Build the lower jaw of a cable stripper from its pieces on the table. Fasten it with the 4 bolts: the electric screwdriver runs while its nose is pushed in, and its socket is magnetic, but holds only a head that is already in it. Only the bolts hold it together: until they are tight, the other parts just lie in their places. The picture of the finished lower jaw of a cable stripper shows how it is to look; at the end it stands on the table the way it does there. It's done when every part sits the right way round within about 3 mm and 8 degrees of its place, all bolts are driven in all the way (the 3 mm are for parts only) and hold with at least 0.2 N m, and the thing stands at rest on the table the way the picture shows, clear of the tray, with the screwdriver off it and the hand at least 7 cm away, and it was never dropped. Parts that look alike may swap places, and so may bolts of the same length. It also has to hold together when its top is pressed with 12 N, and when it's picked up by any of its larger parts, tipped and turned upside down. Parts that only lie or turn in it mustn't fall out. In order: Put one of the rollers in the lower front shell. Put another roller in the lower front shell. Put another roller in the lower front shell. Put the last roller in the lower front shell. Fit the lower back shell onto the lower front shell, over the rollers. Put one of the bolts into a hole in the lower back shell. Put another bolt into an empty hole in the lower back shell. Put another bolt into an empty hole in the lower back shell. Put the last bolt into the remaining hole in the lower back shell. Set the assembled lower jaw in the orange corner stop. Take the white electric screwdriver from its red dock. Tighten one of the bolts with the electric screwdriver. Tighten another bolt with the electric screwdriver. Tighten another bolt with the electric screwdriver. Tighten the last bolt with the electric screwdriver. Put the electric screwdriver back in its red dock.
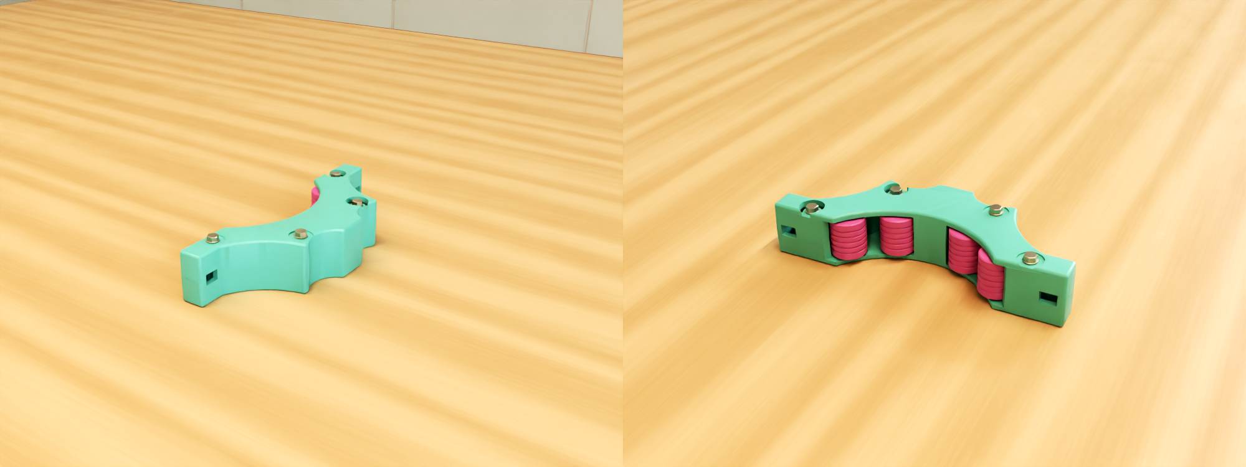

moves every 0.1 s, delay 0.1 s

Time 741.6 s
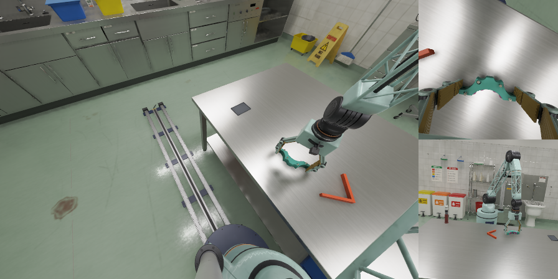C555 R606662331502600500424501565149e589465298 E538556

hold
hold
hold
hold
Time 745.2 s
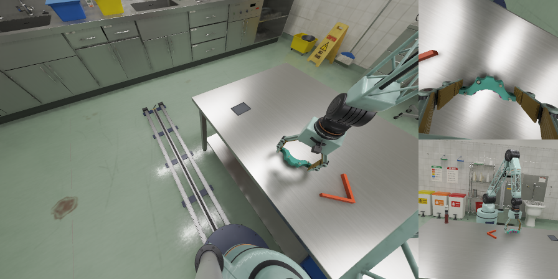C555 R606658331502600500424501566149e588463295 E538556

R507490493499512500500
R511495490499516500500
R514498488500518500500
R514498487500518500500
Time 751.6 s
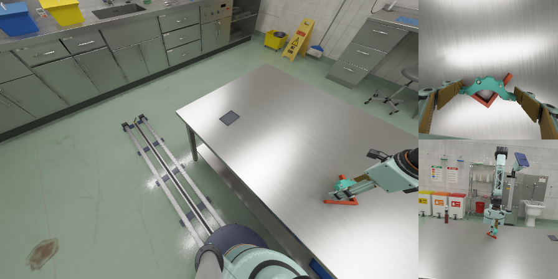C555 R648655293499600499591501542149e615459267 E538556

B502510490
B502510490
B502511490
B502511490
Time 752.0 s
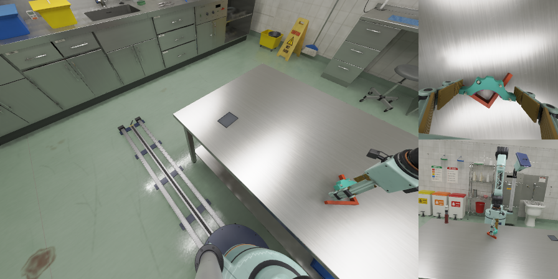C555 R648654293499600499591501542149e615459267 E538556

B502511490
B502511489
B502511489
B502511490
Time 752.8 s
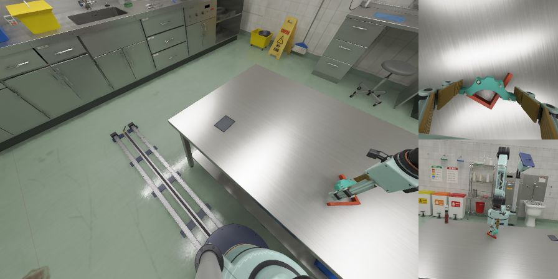C555 R648654294499600499591501542149e615459267 E538556

B501510491
B501510491
B501509491
B501509491
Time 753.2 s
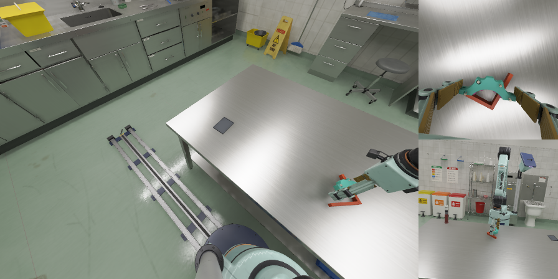C555 R648655293499600499591501542149e615459267 E538556

B501508492
B501508493
B500508493
B500508493
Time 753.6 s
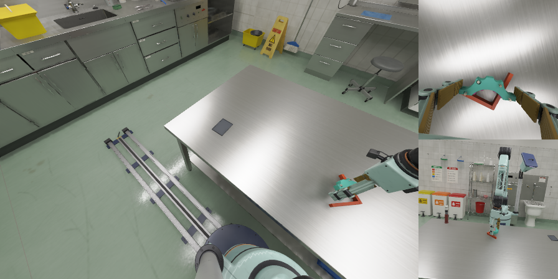C555 R648655293499600499591501542149e615459267 E538556

B501507494
B501506495
B500505495
B500505495
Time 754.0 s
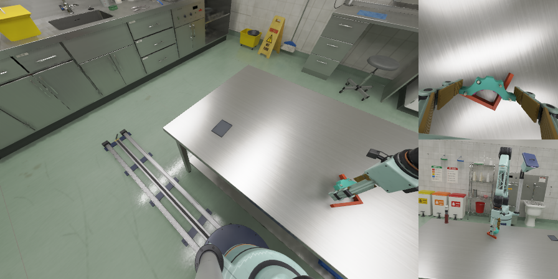C555 R648654293499600499591501542149e615459267 E538556

B500504496
B500504496
B501503497
B500503498
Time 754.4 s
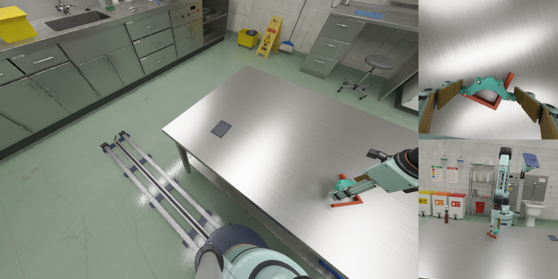C555 R648654294500600499591501542149e615459267 E538556

B499502498
hold
hold
B500501500
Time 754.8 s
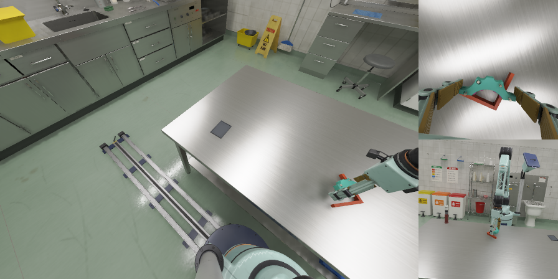C555 R648655293500600499591501542149e615459267 E538556

B500502499
B500502498
B501503497
B501504496
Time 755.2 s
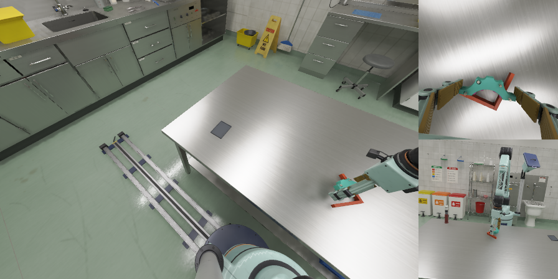C555 R648654294500600499591501542149e615459267 E538556

B500505496
B500506495
B500507494
B500507493
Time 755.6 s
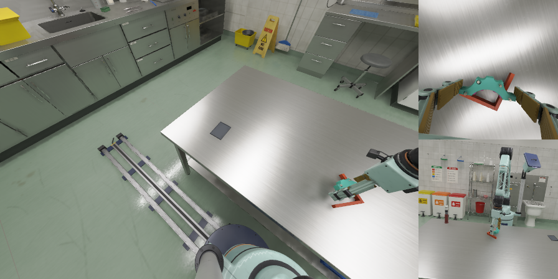C555 R648655293499600499591501542149e615459267 E538556

B500508492
B500509492
B500509491
B500510491
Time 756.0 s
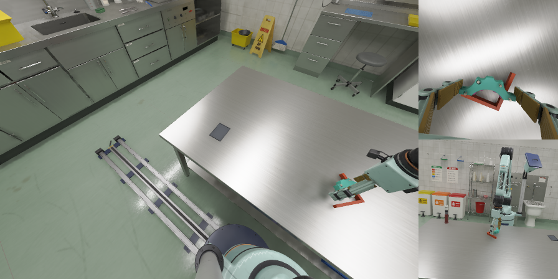C555 R648654293499600499591501542149e615459267 E538556

B500510491
B500511490
B500511490
B499511490
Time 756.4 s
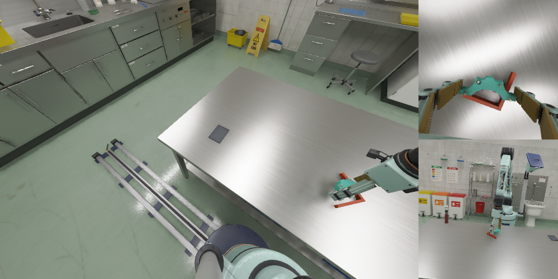C555 R648654294499600499591501542149e615459267 E538556

B499510490
B500510490
B500510490
B499510491
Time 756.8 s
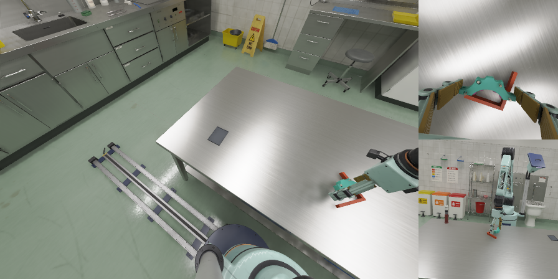C555 R648655293499600499591501542149e615459267 E538556

B499510491
B499509492
B499508492
B500508493
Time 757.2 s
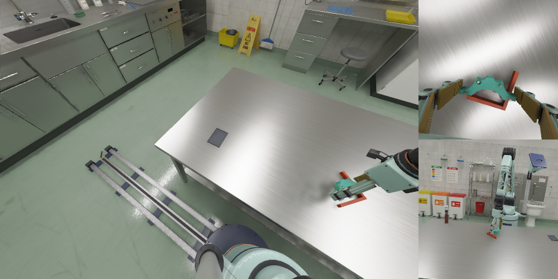C555 R648654293499600499591501542149e615459267 E538556

B500507493
B499506494
B499505495
B499505496
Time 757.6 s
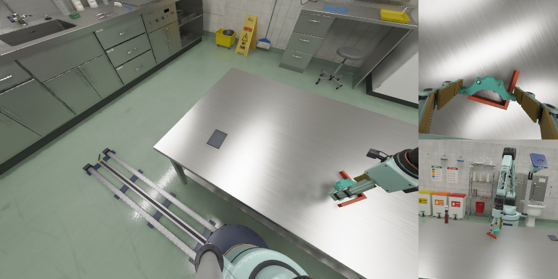C555 R648655294499600499591501542149e615459267 E538556

B500504497
B500503498
B499501498
hold
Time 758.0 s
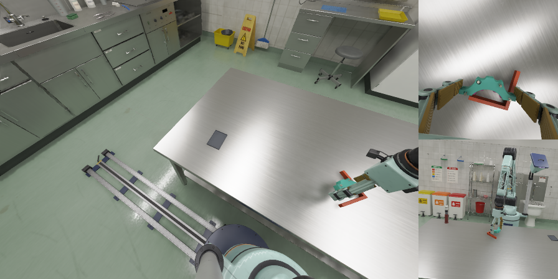C555 R648655294499600499591501542149e615459267 E538556

B501501499
B500502499
B499503497
B500504496
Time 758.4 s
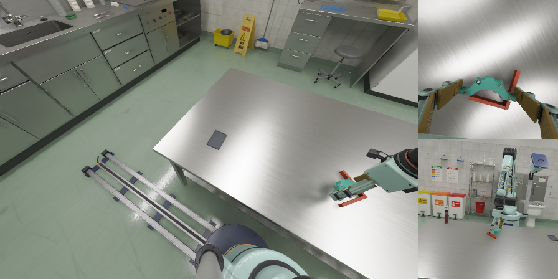C555 R648654294499600499591501542149e615459267 E538556

B499506495
B499507494
B499508493
B499508492
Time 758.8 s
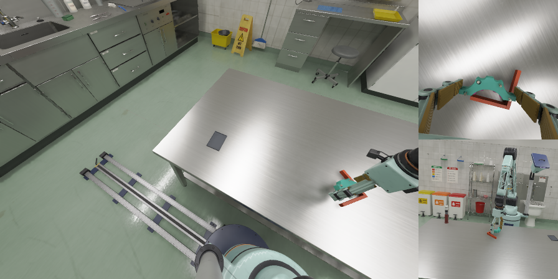C555 R648654293500600500591501542149e615459267 E538556

B499509491
B498509491
B498510490
B499510490
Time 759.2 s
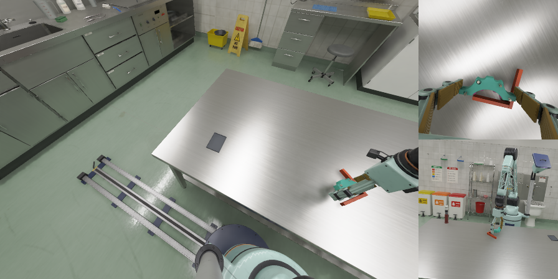C555 R648654294499600499591501542149e615459267 E538556

R500500500 B498510490
B498510491
B499510491
B498509491
